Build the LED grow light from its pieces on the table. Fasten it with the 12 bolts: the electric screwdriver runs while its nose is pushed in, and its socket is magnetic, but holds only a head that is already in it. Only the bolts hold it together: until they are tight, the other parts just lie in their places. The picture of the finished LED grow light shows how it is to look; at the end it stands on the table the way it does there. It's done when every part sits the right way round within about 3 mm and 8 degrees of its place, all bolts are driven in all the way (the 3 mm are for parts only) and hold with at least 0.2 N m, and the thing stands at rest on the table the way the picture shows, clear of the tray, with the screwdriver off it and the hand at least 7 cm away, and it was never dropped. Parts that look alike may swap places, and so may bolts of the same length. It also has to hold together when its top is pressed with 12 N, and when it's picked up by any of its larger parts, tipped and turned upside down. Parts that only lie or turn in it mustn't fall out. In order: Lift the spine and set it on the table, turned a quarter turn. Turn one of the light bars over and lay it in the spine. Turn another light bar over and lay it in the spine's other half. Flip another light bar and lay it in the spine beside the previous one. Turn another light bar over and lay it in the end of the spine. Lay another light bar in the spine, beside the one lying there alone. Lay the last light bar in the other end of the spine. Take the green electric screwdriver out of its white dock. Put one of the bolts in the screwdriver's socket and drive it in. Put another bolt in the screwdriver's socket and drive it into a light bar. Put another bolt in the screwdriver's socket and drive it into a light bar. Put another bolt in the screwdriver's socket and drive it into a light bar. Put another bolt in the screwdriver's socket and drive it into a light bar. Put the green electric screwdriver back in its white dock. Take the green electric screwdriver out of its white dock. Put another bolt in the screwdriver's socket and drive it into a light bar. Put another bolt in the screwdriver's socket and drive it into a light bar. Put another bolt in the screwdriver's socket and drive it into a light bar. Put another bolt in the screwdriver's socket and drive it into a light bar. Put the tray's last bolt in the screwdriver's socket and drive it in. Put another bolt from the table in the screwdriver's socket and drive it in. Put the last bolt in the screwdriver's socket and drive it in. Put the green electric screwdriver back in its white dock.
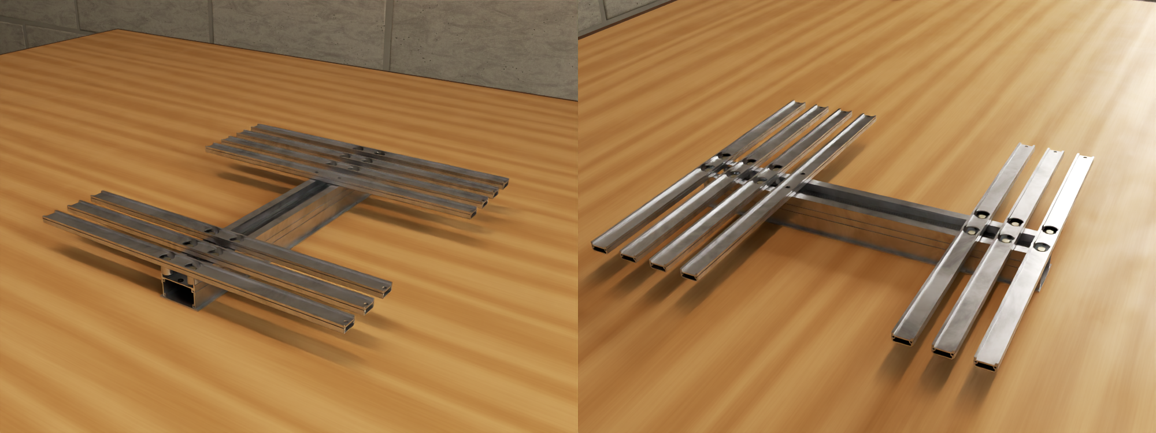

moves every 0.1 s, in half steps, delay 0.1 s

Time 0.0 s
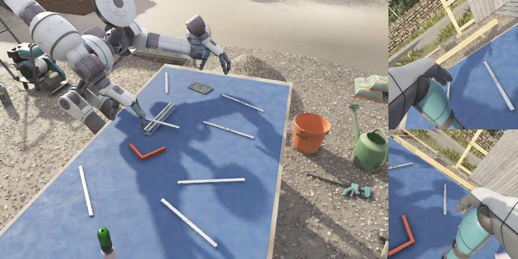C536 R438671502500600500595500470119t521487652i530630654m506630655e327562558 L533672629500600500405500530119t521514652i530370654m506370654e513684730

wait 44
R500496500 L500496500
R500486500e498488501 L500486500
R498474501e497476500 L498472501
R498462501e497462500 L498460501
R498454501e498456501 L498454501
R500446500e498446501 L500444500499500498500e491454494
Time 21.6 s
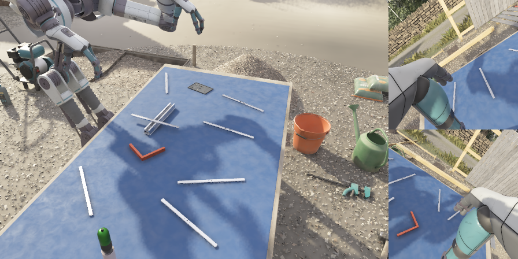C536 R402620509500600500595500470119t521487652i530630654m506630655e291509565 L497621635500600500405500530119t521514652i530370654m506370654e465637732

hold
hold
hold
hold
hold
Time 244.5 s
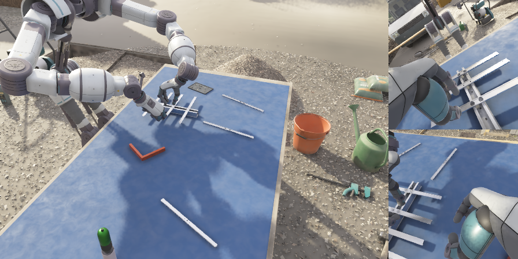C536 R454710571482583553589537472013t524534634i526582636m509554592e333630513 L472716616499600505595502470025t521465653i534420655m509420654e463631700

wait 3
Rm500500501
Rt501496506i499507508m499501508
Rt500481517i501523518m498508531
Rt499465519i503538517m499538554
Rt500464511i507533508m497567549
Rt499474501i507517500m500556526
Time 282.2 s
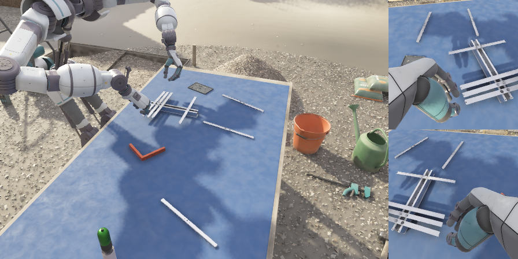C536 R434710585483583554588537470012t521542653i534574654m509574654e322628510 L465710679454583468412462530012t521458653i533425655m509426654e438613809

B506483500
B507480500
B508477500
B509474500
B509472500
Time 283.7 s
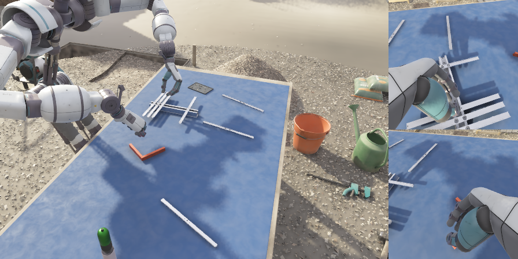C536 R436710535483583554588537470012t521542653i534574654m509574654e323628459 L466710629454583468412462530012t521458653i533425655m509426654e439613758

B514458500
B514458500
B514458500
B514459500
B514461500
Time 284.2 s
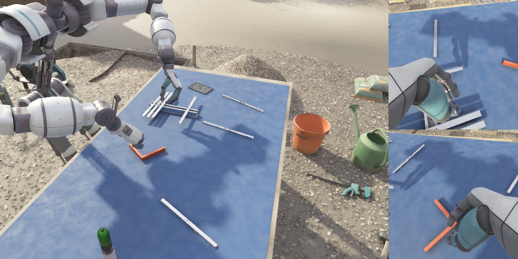C536 R436710513483583554588537470012t521542653i534574654m509574654e323628436 L466710606454583468412462530012t521458653i533425655m509426654e440613736

B514463501
B513465501
B512466500
B511468500
B510471500
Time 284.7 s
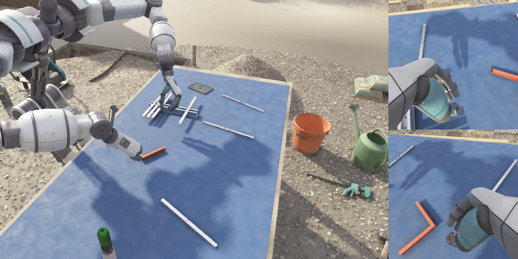C536 R437710492483583554588537470012t521542653i534574654m509574654e324628418 L467710586454583468412462530012t521458653i533425655m509426654e440613717

B509474500
B508477500
B507479500
B506482500
B505486500
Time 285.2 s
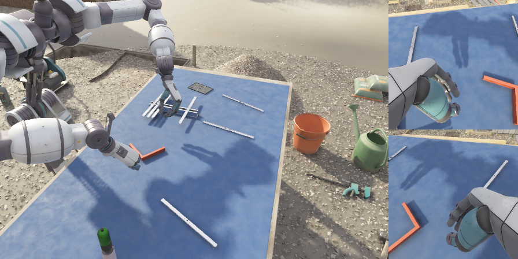C536 R437711482483583554588537470012t521542653i534574654m509574654e324628405 L467710576454583468412462530012t521458653i533425655m509426654e440613705

B504490500
B502493500
B501496500
hold
hold
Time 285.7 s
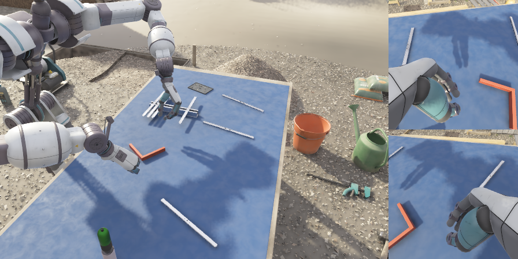C536 R437710478483583554588537470012t521542653i534574654m509574654e325628402 L467710572454583468412462530012t521458653i533425655m509426654e440613702

hold
hold
hold
hold
hold
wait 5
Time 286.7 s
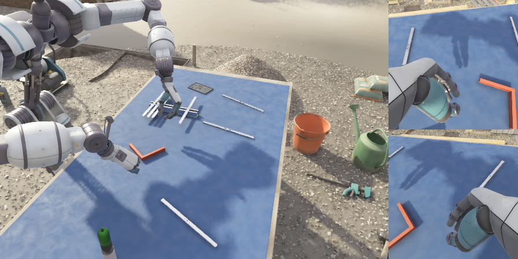C536 R437710478483583554588537470012t521542653i534575654m509574654e325628402 L467710572454583468412462530012t521458653i533425655m509426654e440613702

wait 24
Rt500494502i500508503m499496497
Rt499478504i498526505m498484482
Rt500462502i495541502m499479461
Rt501458498i492542496m500488452
Rt501466495i493528494m501499462
Ri493513496m501501480
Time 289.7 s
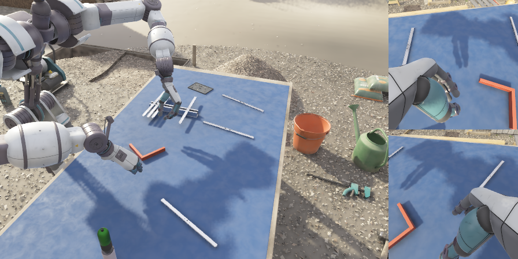C536 R437710478483583554588537470075t521494654i526625655m508555600e325628402 L467710572454583468412462530012t521458653i533425655m509426654e440613702

Ri495504498
hold
Rm500500499
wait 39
Rt500505502i500494502
R504500495498498499500t500509502i500490502 L502496501503502497500
R509502492498494499500t500511501i500488501 L506490505504504493500
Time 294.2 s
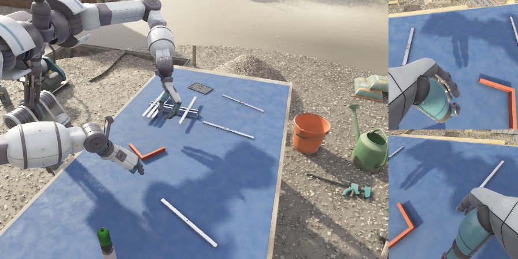C536 R437710478483583554588537470081t521488653i522626654m508554593e325628402 L467710572454583468412462530012t521458653i533425655m509426654e440613702

R522504482497488495500t500511500i500489500 L512478510507510485500
R536508472495482491500t500508500i500490500 L517466517511514478500
R550510458492474488500i500490500 L523452522515522466500
R560514449489468486500t500502499i500490496 L528442528520526457500
R568514442488464483500t500506500i501490490 L532434534521528455500e482468519
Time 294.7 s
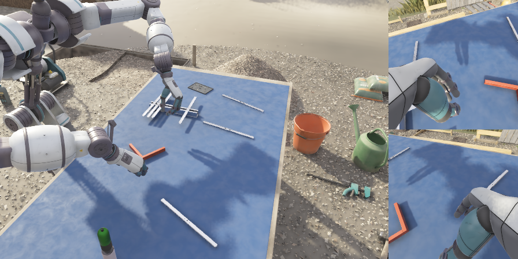C536 R447713470481587545595529486057t521502654i522604654m508554593e330630403 L473701578472594483410480540012t521458653i533425655m509426654e438609705

R571516439487462481500t500509500i502491485e545510508 L535430536521528458500
R571516439487462481500t500509498i502491485 L540428540519524464500
R572514440485462480500t500509492i502491491 L543426543514518470500
R568524442487462481500t502510486i502491497 L543430548510510482500
R572518440487462481500t502510482 L546422548
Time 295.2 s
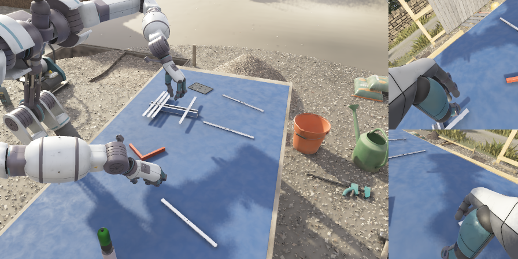C536 R465717454482594529598513516033t523518646i525588635m508554593e343634406 L484683589499600500416499554012t521458653i533425655m509426654e430602712

R573516439487462481500t502509488i501495500e557522518 L544426544
R573518439485462480500t500509494i500495500 L539440537500500500500
R572518437485460480500t500509498 L531456528
R572518437487460481500t500507499 L520470519
R571518439487462481500t500503500 L510486510
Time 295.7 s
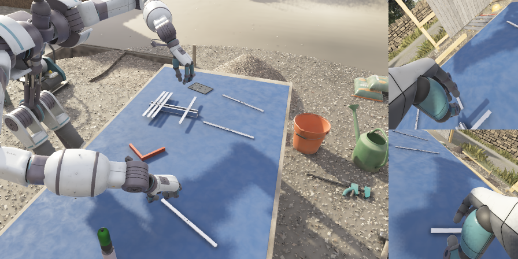C536 R482721439490598515589502545016t524531633i526581636m508554593e358642412 L493670597500600500416500555012t521458653i533425655m509426654e424599717

R568518442487464481500t500502500e573520537
R559514447487468484500t500502500
R550510455487472487500t500500499i500498499
R535508469490480490500t500499500i500501500
R522504479494486492500t500501500i500501500
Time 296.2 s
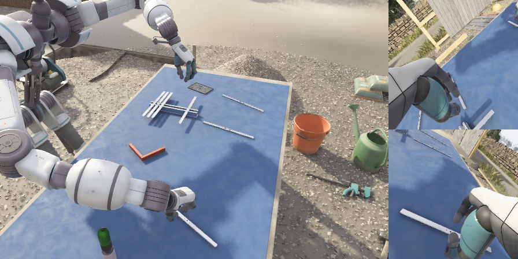C536 R498725425501600505572496569013t524534633i526580635m508554593e375646421 L493669598500600500416500554012t521458653i533425655m509426654e423599717

R512502489i500501500
R504500495
hold
hold
hold
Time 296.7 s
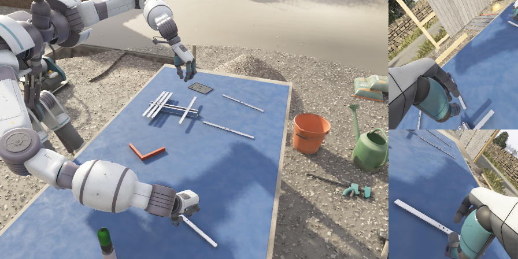C536 R500725424503600503570496571012t524535633i526581635m508554593e377647422 L493668598500600500416500554012t521458653i533425655m509426654e423599717

hold
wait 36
R500506503
R501512508
R502524517
R504532524
